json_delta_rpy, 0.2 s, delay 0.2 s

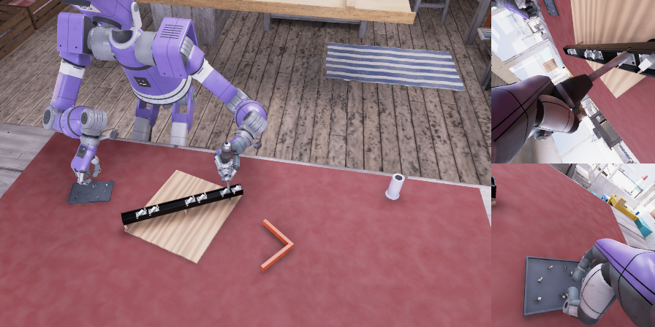R 471 -38 41, -1 1 -100, 96 -28 -2, 4, tips 17 34 106, 18 61 107, 6 43 74, -10 40 66. L 486 472 169, 93 29 -20, -26 95 16, 0, tips 36 -66 101, 20 -35 72, 5 -35 70, -9 -30 66. Base. Camera 1317 710 1082, -70 -15 -70, -21 98 -1

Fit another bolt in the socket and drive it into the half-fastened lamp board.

{"right": {"position": {"x": -0.2, "y": -1.6, "z": 0.1}}, "left": {"thumb": {"thumb_x": 1.0, "thumb_y": 0.2, "thumb_z": 0.3}}}
